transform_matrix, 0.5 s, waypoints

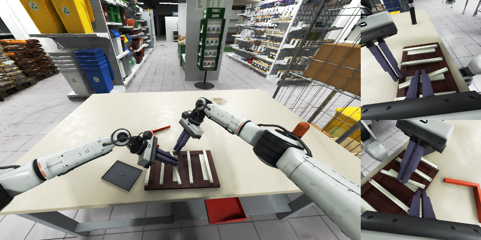R 552 -17 33, -24 49 -84, 90 43 0, 6. L 475 -4 38, -1 -75 -66, -100 1 0, 8. Base. Head -4 38. Camera 156 -6 530, 79 -5 -61, -7 -100 0
right matrix: -0.361 0.901 -0.240 0.552 0.756 0.434 0.490 -0.017 0.545 -0.005 -0.838 0.033; gripper: 0.006
left matrix: -0.009 -1.000 -0.011 0.475 -0.660 0.014 -0.751 -0.004 0.751 0.000 -0.661 0.038; gripper: 0.008
base: 0.000 0.000 0.000
head: -0.068 0.662

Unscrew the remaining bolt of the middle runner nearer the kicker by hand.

right matrix: -0.361 0.901 -0.240 0.553 0.755 0.434 0.492 -0.017 0.547 -0.004 -0.837 0.033; gripper: 0.000
left matrix: -0.007 -1.000 -0.013 0.474 -0.668 0.015 -0.744 -0.003 0.744 0.004 -0.668 0.033; gripper: 0.009
